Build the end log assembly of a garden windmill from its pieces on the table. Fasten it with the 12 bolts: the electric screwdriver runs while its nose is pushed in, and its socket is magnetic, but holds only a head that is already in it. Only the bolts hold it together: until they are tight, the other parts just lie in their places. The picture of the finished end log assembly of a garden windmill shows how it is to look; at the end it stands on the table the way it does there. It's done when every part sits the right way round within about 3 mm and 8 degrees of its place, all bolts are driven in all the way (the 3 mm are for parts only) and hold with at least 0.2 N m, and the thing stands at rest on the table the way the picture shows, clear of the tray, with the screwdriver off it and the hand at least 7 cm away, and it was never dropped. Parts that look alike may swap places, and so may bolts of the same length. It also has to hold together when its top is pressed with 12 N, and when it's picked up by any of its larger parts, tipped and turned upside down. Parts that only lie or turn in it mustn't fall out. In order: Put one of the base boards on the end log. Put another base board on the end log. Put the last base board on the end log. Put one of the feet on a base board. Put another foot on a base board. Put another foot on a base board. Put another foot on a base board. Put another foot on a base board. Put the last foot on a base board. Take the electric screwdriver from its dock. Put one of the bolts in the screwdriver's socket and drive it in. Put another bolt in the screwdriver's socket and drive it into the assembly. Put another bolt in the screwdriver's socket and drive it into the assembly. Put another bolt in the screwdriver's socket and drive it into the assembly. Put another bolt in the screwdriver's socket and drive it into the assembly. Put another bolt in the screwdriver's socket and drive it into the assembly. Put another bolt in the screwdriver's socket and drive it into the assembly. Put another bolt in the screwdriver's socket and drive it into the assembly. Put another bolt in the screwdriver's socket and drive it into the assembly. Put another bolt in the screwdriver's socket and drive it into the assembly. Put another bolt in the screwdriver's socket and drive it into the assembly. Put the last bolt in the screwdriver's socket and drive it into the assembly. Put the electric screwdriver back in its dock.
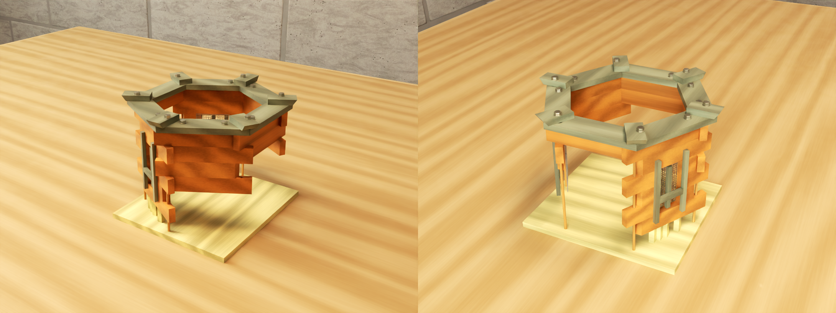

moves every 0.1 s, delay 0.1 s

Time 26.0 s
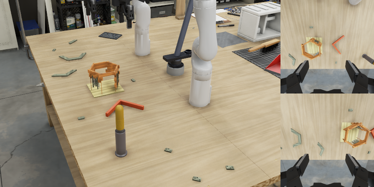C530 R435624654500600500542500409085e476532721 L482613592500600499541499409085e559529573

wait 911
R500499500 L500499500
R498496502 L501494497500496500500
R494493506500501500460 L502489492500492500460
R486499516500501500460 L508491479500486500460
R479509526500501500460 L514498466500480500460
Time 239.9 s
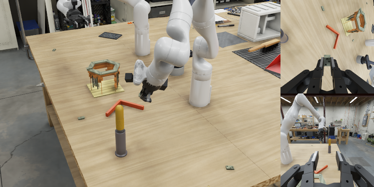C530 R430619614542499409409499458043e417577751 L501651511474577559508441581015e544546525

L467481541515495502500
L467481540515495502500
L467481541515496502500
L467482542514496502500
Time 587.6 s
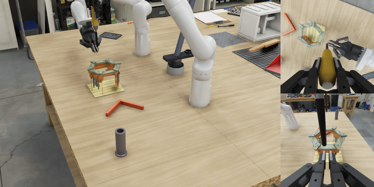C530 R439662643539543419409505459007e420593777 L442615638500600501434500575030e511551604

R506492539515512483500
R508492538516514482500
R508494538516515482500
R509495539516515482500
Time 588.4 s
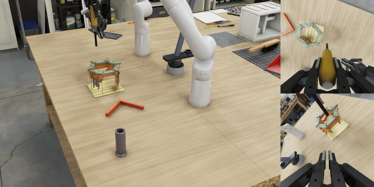C530 R446656677531559426418557511007e457556782 L442615639500600501434499575030e511552604

R507501539514518484500
R507500539514518484500
R508499540514519484500
R508499542514520485500
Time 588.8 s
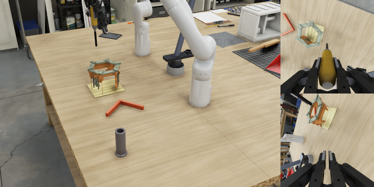C530 R449656694527567431441568543007e474544775 L442615639500600501434499575030e511552604

R508500542513520485500
R507500542513520485500
R506502542513521486500
R506503542512521487500
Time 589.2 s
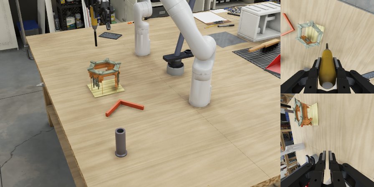C530 R453655711522574437474567569007e486537764 L442615639500600501434499575030e511552604

R506505542512521487500
R505506543512522487500
R505507543511523488500
R504509543511523488500
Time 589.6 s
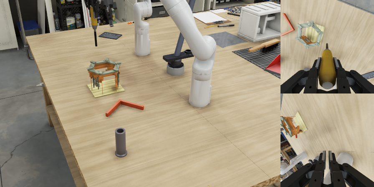C530 R455656727518580442506558581007e491534758 L442615639500600501434499575030e511552604

R503510542511524488500
R503510542510524489500
R503510542510524490500
R502509541509525490500e501502506
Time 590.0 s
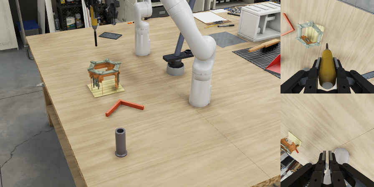C530 R458660746512585449548540578007e492534758 L442615639500600501434499575030e511552604

R501509540509525491500
R502511541509525492500
R502512541508525492500
R502513540507526492500
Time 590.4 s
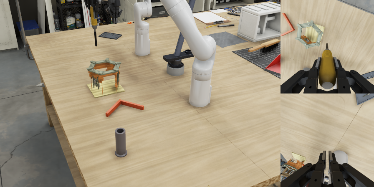C530 R459664764506590457578523558007e492535761 L442615639500600501434499575030e511552604

R499514537507526493500
R498516535507526493500
R497518535506527494500
R498519535506527495500e496508516
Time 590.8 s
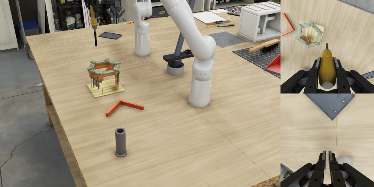C530 R459670780500593464597509525007e489537766 L442615639500600501434499575030e511552604

R497519536506527495500
R495521536505527496500
R494526532504523497500
R494530527503519498500
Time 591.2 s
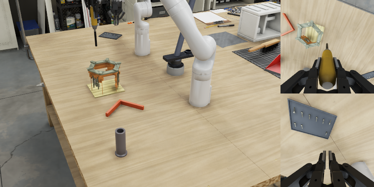C530 R457679795494596472599501485007e486541774 L442615639500600501434499575030e511552604

R494531520502512499500
R495529514501506499500
R496523507501502500500
R499515502
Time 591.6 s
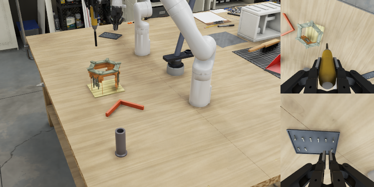C530 R455691804492597475594499466007e481549785 L442615639500600501434499575030e511552604

R500507499
hold
hold
hold
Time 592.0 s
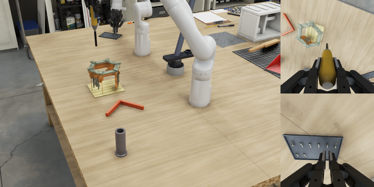C530 R455696804491597476594500465007e480551788 L442615639500600501434499575030e511552604

R500500500
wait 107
R500501500
R501504500
R501507499
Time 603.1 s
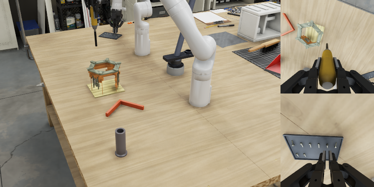C530 R455696804491597476594500465007e480551788 L442615639500600501434499575030e511552604

R501511499
R500511500500499500500
R500508500
R499504501
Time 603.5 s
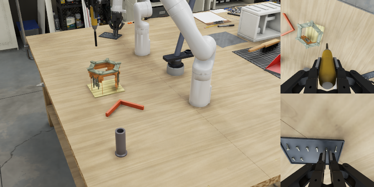C530 R455700804491597476594500466007e479553791 L442615639500600501434499575030e511552604

hold
R500501500500500500495
hold
hold
hold
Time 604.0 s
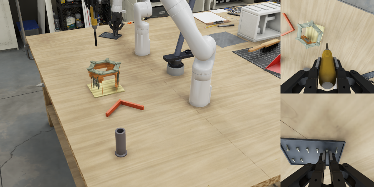C530 R455700804491597476594500466002e479554791 L442615639500600501434499575030e511552604

hold
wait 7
R500499500 L500499500500501500500
R500493499 L501499500500503500500
R501484498500498500500 L501499501500505500500
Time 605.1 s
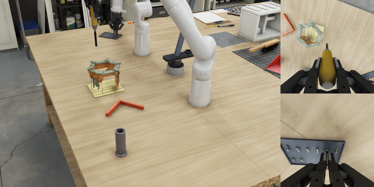C530 R455700804491597476594500466001e479554791 L442615639500600501435499576030e511552604

R504474493499494500500e511484483 L501499500500509501500
R507468487498488501500 L500499500500512501500
R511467482497481502500 L500499500500513500500
R512468478496476503500 L501499500500512500500
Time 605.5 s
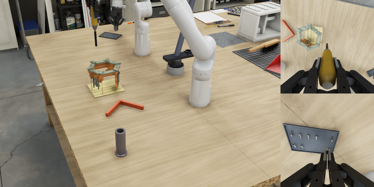C530 R457689800493596474598501478001e483548784 L442615639499600501446499584030e511551604

R514470473495473504500 L501499500500509500500
R514471470495472505500 L500498500500505500500
R514474469494472505500 L500499500
R512475468493472505500
